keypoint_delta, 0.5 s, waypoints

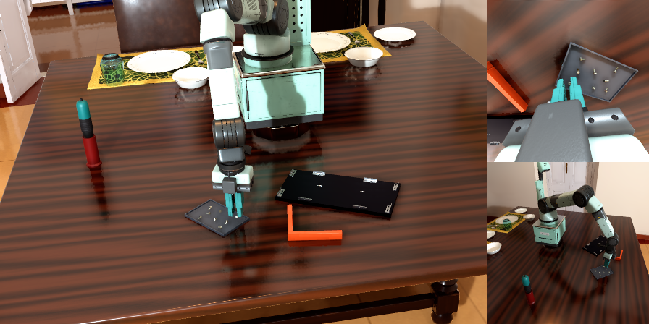R -78 911 1377, 0 100 1, -98 0 21, 12. Camera 947, -3 49 87, 100 6 0

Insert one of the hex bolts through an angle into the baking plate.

R498507499500501499500501498
